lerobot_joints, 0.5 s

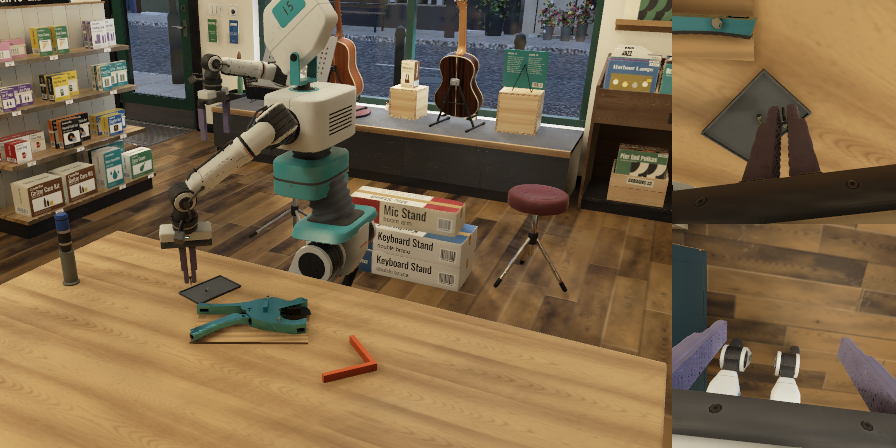R joints 103 19 -84 82 -79 101 -115, 485 -64 268, 0 0 -100, -1 -100 0, 128. L joints 60 133 -102 96 125 -58 -106, 74 629 70, 13 -18 -98, 79 62 -1, 8. Torso joints 330. Base. Camera -980 1870 868, 41 -83 -37, -89 -45 1
{"right_j1.pos": 102.8, "right_j2.pos": 18.6, "right_j3.pos": -84.0, "right_j4.pos": 81.5, "right_j5.pos": -79.2, "right_j6.pos": 101.5, "right_j7.pos": -115.0, "right_grip.pos": 100, "left_j1.pos": 60.4, "left_j2.pos": 132.6, "left_j3.pos": -102.2, "left_j4.pos": 95.6, "left_j5.pos": 124.6, "left_j6.pos": -58.3, "left_j7.pos": -105.5, "left_grip.pos": 6, "t1.pos": 329.9, "forward.pos": 0.0, "left.pos": 0.0, "turn_left.pos": 0.0}

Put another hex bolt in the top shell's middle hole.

{"right_j1.pos": 102.8, "right_j2.pos": 18.6, "right_j3.pos": -84.1, "right_j4.pos": 81.6, "right_j5.pos": -79.2, "right_j6.pos": 101.5, "right_j7.pos": -114.9, "right_grip.pos": 100, "left_j1.pos": 76.2, "left_j2.pos": 122.8, "left_j3.pos": -112.1, "left_j4.pos": 65.5, "left_j5.pos": 139.7, "left_j6.pos": -84.3, "left_j7.pos": -131.1, "left_grip.pos": 0, "t1.pos": 329.9, "forward.pos": -0.2, "left.pos": 0.0, "turn_left.pos": 0.0}
